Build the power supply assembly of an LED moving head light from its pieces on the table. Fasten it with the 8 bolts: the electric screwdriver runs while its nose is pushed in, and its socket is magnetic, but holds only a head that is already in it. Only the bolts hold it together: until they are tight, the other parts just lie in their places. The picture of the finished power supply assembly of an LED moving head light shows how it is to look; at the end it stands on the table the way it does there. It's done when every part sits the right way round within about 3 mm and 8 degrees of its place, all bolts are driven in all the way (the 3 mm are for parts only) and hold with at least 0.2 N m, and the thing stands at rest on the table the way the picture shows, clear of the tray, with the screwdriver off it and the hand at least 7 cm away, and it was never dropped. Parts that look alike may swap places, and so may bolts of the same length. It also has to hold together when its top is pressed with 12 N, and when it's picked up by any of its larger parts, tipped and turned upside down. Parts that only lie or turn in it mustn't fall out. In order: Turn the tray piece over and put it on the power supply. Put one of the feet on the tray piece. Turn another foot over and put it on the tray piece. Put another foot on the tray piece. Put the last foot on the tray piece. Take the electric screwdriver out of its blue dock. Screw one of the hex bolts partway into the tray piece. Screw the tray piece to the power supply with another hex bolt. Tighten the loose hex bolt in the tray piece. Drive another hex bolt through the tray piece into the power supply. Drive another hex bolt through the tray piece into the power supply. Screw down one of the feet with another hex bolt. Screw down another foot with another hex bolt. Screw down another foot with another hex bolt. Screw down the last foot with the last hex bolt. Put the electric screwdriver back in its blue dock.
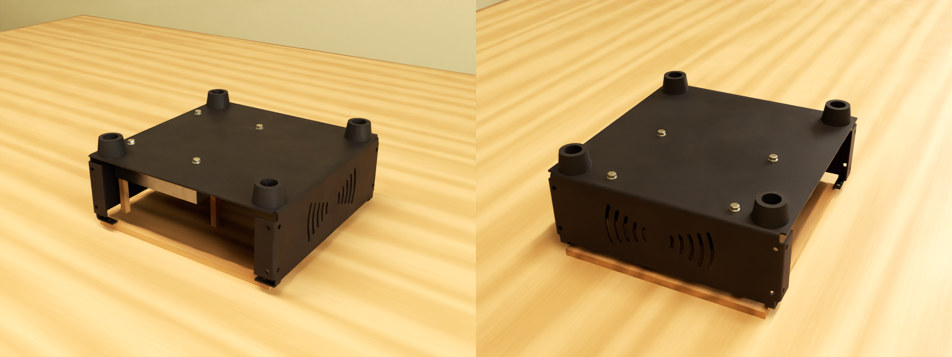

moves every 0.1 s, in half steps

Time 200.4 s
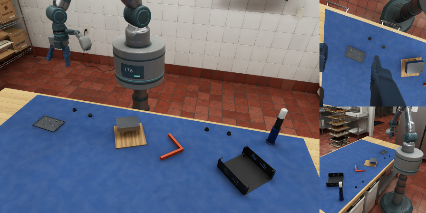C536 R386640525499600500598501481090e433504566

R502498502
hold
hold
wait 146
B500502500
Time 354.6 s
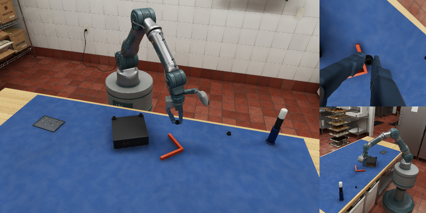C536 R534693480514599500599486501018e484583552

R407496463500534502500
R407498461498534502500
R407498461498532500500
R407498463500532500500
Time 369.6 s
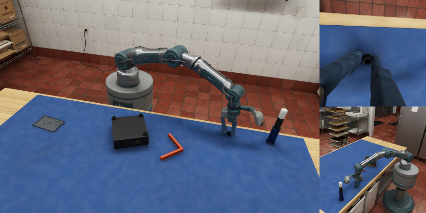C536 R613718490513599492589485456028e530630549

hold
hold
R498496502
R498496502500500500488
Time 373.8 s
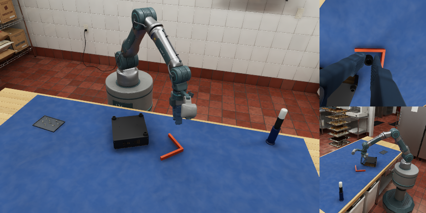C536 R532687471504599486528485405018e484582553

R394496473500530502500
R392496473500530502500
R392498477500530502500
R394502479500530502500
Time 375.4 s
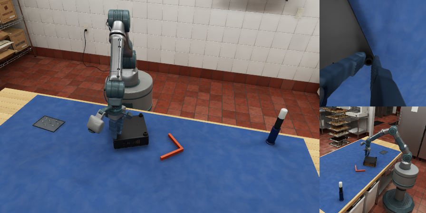C536 R456699454493599486456484411018e456584543

hold
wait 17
R500498502
R500502502
R502506500
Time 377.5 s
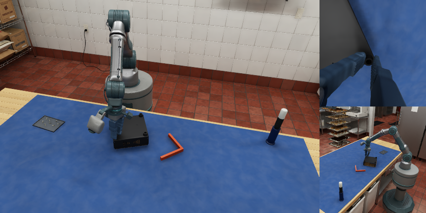C536 R456699454493599486456484411018e456584542

R502506500
R500504500
hold
hold
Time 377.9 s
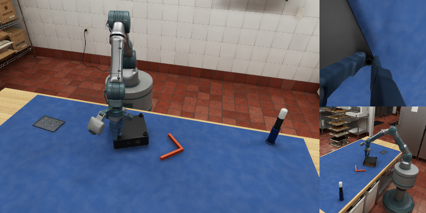C536 R457701453493599486456484411018e456584541

hold
R500496502500500498514
R500496502500500498506
R498498502500500500500
hold
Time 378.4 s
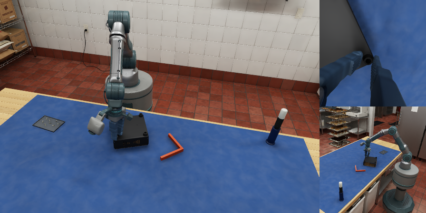C536 R457700453493599486456485411025e456584541

hold
hold
R500496502500500500503
hold
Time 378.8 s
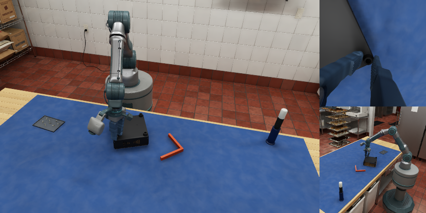C536 R457700453493599486456485411024e456584541

R498488500500500500504
R498478500
R498472502
R498472504
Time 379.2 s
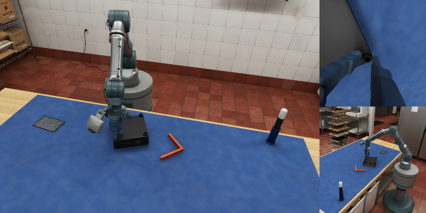C536 R457697453493599487456485411028e456584543

R498478502
hold
R500498502500500500505
hold
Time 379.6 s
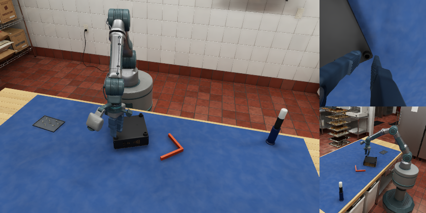C536 R456695453493599486456485411028e456583544

hold
R498496502500500500497
hold
hold
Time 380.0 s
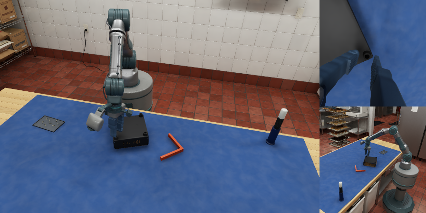C536 R456695453493599487457485411033e456583544

R500498502
hold
hold
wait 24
R500496502
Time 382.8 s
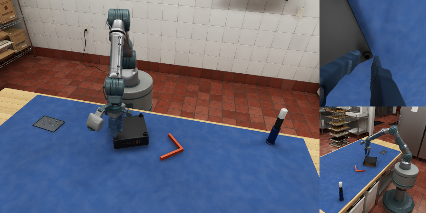C536 R456695453493599487456485411030e456583544

R498486502
R498476502
R498474504
R500480504
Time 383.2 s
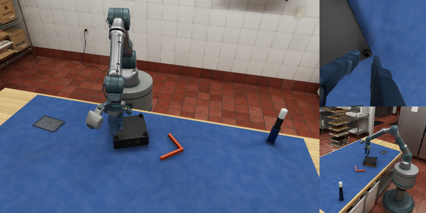C536 R456691453493599486456485411030e456582545

R500486502
hold
hold
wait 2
B500501500
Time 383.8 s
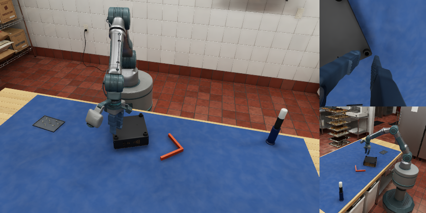C536 R456690453493599487456485411030e456581545

B500508500
B500520500
B500533500
B499545500
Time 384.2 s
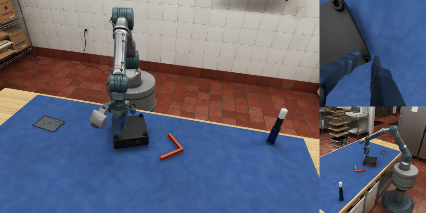C536 R463690452493599487456485411030e463581544

B499554499
B500560499
B500563500
B499563500
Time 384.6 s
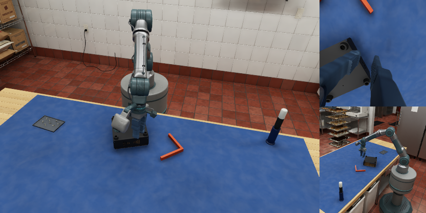C536 R484690447493599487456485411030e487581539

B499560500
B500554500
B500545500
B500534500
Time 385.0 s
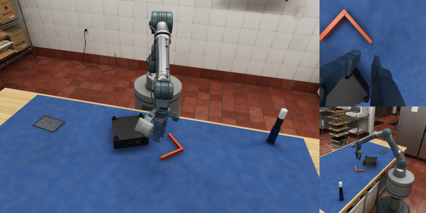C536 R511690442492599487456485411030e510581534

B500521500
hold
hold
hold
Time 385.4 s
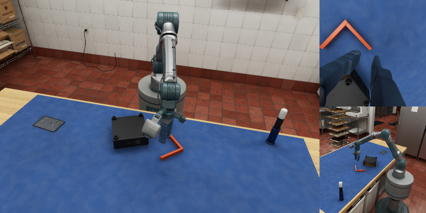C536 R516690441493599487456485411030e515581533

R502498502
hold
hold
hold
hold
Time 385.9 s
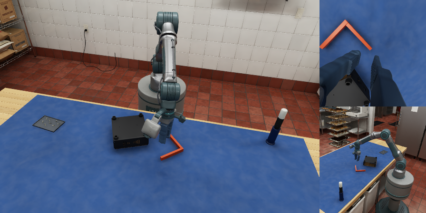C536 R515690441493599487456485411030e515581533

hold
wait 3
R506498503500500498504
R521496506505496494500
R543496510509492489503
